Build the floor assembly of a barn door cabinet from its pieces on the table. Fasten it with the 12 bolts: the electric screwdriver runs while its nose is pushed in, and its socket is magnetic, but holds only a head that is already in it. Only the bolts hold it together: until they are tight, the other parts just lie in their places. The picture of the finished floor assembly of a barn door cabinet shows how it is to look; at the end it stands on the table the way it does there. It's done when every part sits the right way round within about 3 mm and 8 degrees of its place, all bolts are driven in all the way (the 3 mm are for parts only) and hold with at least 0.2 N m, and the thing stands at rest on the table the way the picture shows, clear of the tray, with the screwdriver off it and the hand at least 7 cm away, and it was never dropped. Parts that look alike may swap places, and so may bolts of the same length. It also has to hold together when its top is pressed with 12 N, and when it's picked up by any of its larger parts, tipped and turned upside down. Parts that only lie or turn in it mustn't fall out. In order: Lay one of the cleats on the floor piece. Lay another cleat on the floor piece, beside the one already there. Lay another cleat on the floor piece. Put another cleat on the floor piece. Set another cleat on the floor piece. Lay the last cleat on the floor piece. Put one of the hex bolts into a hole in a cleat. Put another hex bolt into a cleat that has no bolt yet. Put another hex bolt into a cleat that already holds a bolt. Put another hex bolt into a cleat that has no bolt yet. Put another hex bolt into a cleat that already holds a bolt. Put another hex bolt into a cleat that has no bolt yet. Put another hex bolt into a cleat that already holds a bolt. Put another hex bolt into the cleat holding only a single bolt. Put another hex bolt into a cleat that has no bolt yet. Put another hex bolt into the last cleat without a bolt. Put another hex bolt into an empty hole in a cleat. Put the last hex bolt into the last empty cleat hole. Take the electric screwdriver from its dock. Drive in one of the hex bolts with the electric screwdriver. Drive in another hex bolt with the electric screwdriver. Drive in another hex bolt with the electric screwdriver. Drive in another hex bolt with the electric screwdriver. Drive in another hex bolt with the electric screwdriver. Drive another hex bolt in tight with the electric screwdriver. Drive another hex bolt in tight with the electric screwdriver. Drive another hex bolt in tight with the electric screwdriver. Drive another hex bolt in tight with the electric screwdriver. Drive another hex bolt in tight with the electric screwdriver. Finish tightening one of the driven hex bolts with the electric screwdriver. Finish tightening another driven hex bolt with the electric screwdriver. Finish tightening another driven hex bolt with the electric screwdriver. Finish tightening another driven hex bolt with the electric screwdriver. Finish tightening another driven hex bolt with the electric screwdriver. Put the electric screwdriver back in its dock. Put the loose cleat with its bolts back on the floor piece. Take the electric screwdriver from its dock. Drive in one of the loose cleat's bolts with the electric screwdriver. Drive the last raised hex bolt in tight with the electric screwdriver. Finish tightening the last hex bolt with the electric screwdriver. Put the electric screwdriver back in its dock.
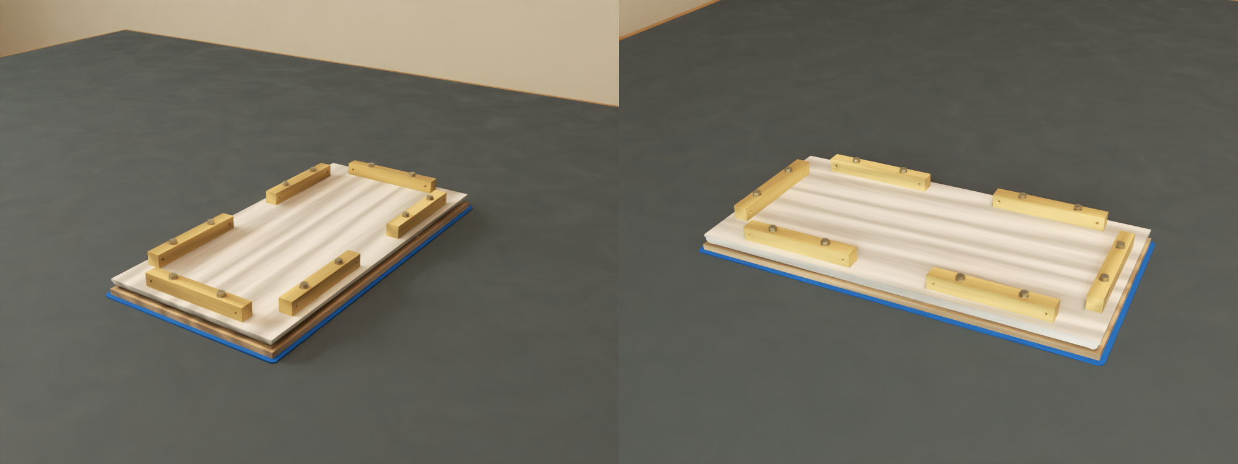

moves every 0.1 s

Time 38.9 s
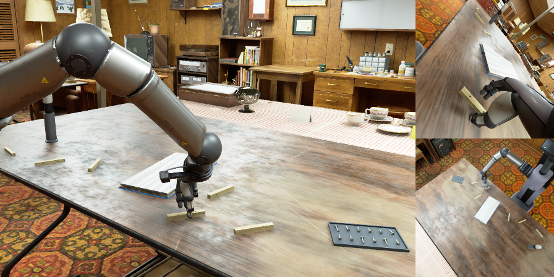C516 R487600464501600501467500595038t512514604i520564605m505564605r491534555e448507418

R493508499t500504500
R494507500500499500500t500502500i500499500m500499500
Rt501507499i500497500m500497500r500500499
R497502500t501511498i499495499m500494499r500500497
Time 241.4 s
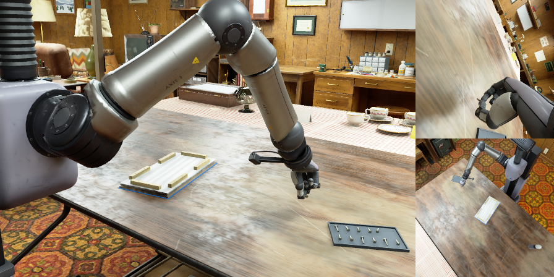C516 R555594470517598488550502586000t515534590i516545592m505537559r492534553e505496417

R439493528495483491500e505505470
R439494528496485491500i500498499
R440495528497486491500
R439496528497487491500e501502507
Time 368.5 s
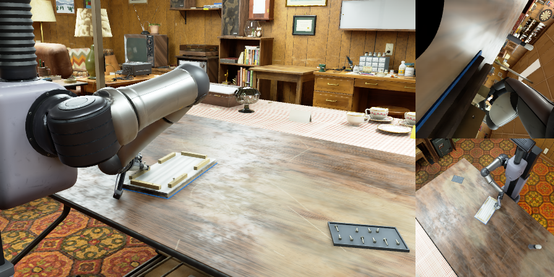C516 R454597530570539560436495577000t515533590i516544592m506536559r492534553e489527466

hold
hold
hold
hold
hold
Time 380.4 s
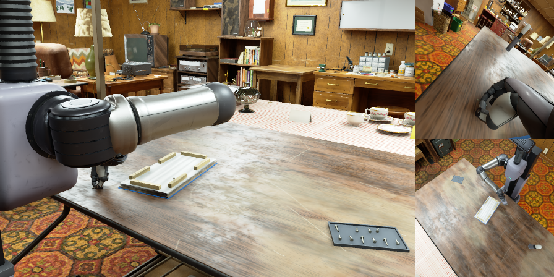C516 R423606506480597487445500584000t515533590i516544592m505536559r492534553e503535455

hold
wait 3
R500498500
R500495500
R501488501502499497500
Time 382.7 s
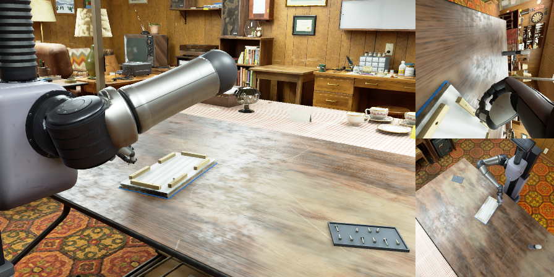C516 R446591519540583540427503568000t515533590i516544592m505536559r492534553e503519450

R510509503515494486500
R505508501513495489500
R502505500510496492500
Ri500499499
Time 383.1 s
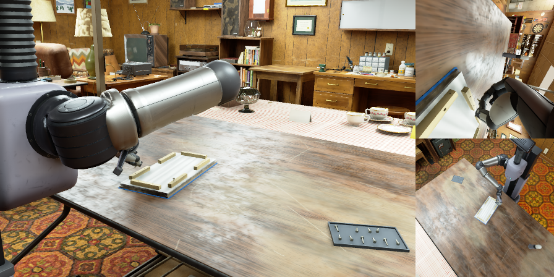C516 R450593520547570553423503564000t515533590i516544592m505536559r492534553e504524450

R500501500
hold
hold
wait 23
R499500500501500499500
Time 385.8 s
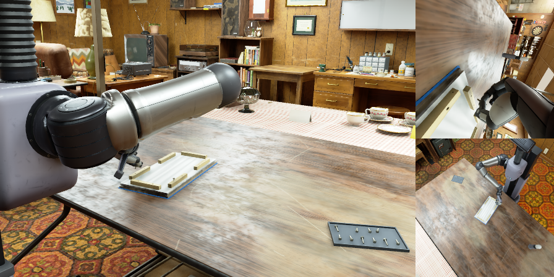C516 R450593520548568555423503563000t515533590i516544592m505536559r492534553e504525450

R499501500506500496500
R498503499511501493500e500518505
R498504498516501490500
R497504497519501489500
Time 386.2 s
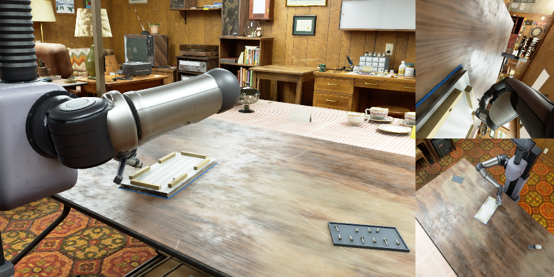C516 R450594520552560561423502564000t515533590i516544592m505536559r492534553e504529452

R497504497520501488500
R497503497518501488500t500501499
R497502497513501491500
Ri500499500
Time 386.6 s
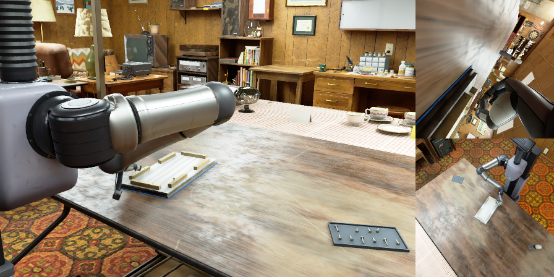C516 R449595520559541570424499565000t515534590i516544591m505536559r492534553e502535455

hold
R499500500
hold
hold
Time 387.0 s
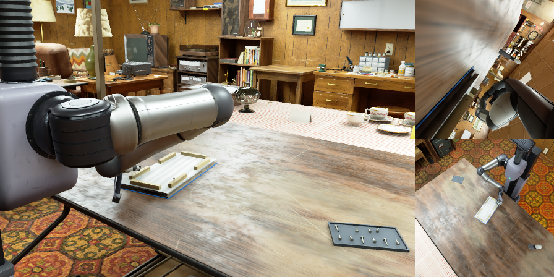C516 R449594519560538571424498565000t515533590i516544592m505536559r492534553e501536456

hold
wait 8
Ri500499499
hold
hold
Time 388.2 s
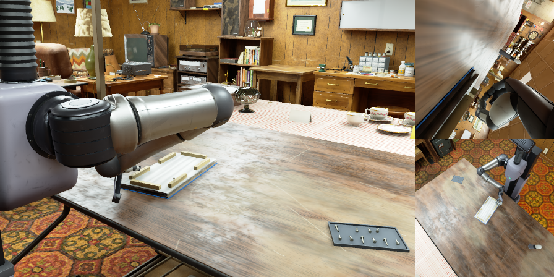C516 R449595519560538571424498565000t515533590i516544592m505536559r492534553e501536456

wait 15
R499501500e502504499
R499503501
R499504501
R500505500
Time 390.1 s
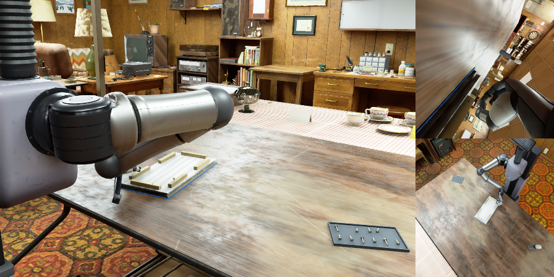C516 R449595520560538571424498565000t515533590i516544592m505536559r492534553e502538456

R499505500
R500504499
R500504500t501501500
R500503500
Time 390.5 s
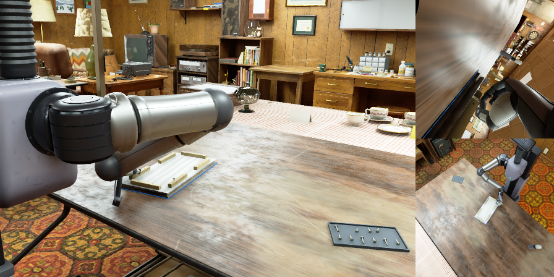C516 R449597520560538571424498565000t515534590i516544591m505536559r492534553e501539456

R499502500t500501500
hold
hold
hold
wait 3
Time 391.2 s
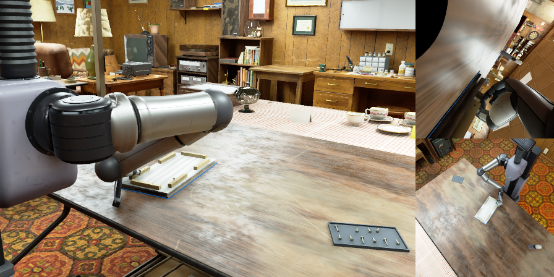C516 R449597520560538571424498565000t515534590i516544591m505536559r492534553e501539456

hold
hold
Rt500501500i500499500
Rt500499500i500501500
Rt500497500i500503500
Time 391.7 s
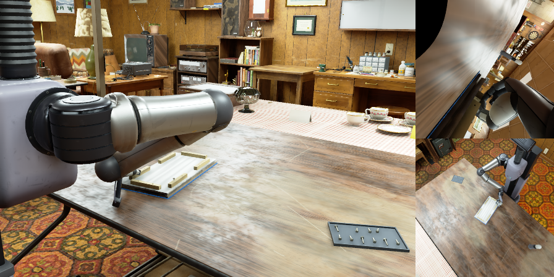C516 R449597520560538571424498565000t515534590i516544592m505536559r492534553e501539456

Rt500495500i499505500
Rt500496500i499505500m500500501r500500501
Rm500500502r500500502
hold
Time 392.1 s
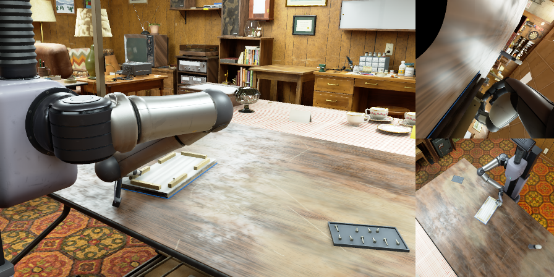C516 R449597520560538571424498565001t515529590i515549592m505536560r492534553e501539456

Ri500501500m500500502r500500502
hold
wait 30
R499499500499500501500
R498496498498500502500
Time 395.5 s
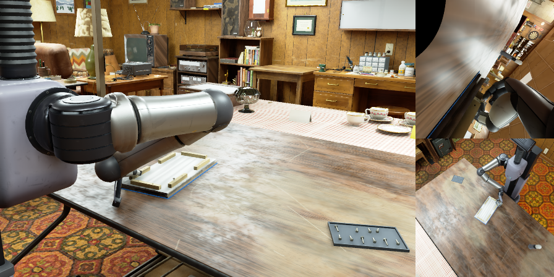C516 R449597520560538571424498565002t515529590i515550592m505536562r492534555e501539456

R497492497495500505500
R496486495491500508500
R496481495488501511500
R498479495487504513500
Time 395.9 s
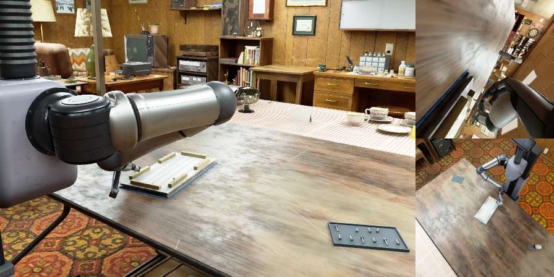C516 R448594518556549566425498566002t515529590i515550592m505536562r492534555e503535454

R500480496487508513500t500501500i500499500
R504484496489513512500t500505498i501495498m500500499r500500499e503488494
R508488496491518511500t501509496i502492496m500500497r500500497
R512492494493521510500t501510495i502491495
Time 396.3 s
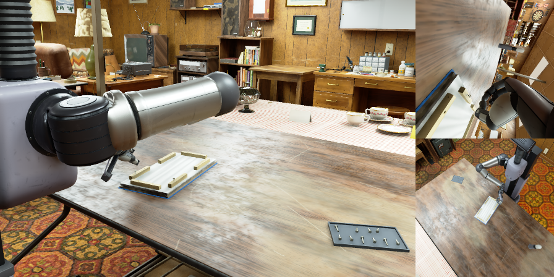C516 R450589516557564552435496576000t515534588i517545589m505536560r492534554e504530452

R518494492494523509500t499497502i499503502m500500501r500500501
R522495490494523509500t499495503
R527496487495523509500e510503488
R532497485496524509500
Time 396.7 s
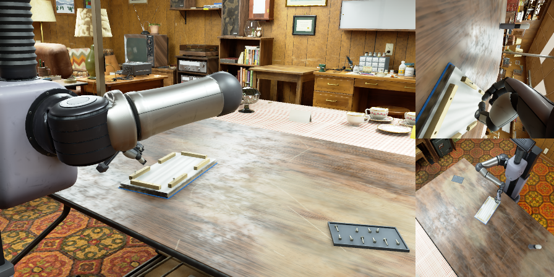C516 R457588512560573533456496590000t514530590i515549592m505536562r492534555e505529450

R537498482496524510500
R541499480497524510500e519504470
R544499478498523510500
R547500476499523510500
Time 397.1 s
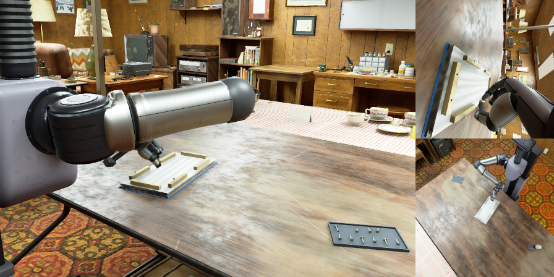C516 R469588505558580516481495598000t514530591i515549592m505536562r492534555e511531442

R551501475499524510500e520504454
R554502473499524510500
R556501472500524510500
R557501470501523510500
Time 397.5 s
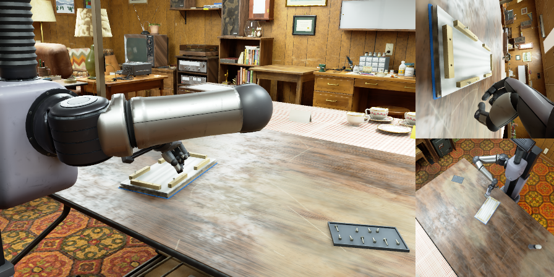C516 R486589497551586501507495600000t514530591i515549592m505536562r492534555e517531427

R558502469502523510500e510506438
R559503468502523510500
R560503468503524510500
R561504469503524510500
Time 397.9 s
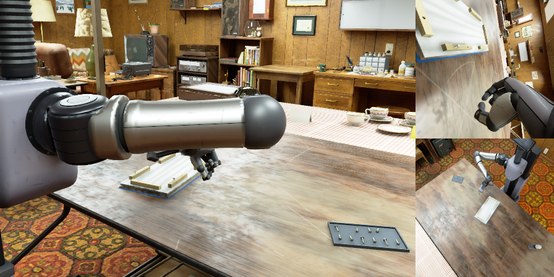C516 R504590486540591492532494595000t514530591i515549592m505536562r492534555e519533407

R562504469504523509500
R562504469505523509500
R562504468505523509500
R562505469506523508500
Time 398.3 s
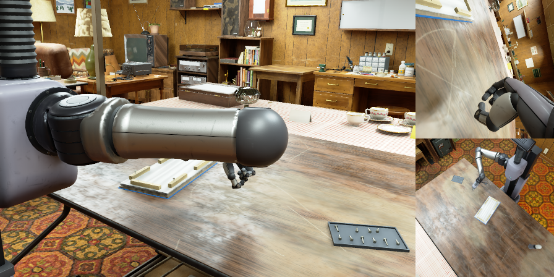C516 R521592478529595489552494585000t514530591i515549592m505536562r492534555e517535391

R562505469506523508500
R562506469507523507500
R560506468508524507500
R557506469508524506500
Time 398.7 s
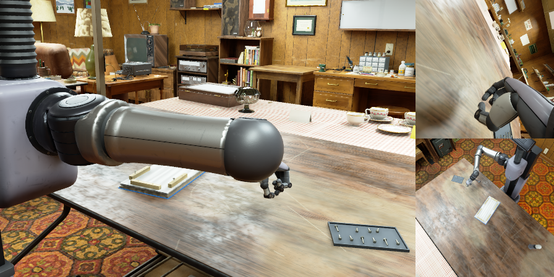C516 R540594468518598490572494569000t514530591i515549592m505536562r492534555e514536382

R554506470508524506500
R553505471509523505500
R551505473509523505500
R549505473510524504500
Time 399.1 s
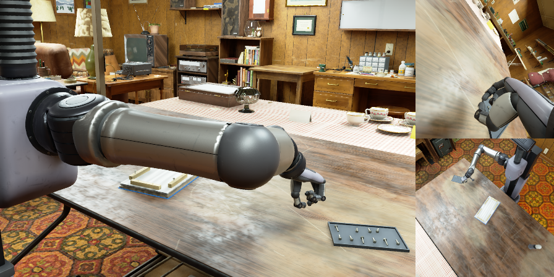C516 R558596458509600497589494545000t514530591i515549592m505536562r492534555e512537378

R546506475510524504500
R543507476510524503500
R539507479510523502500
R534507481510523501500
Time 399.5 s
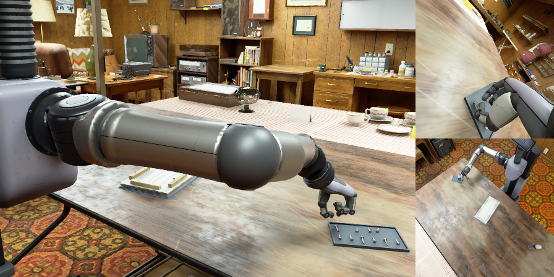C516 R570598451505600505597494523000t514530591i515549592m505536562r492534555e512537378

R529506484510523501500
R523506486510524500500
R519505488510523500500e502505504
R515505490510523499500
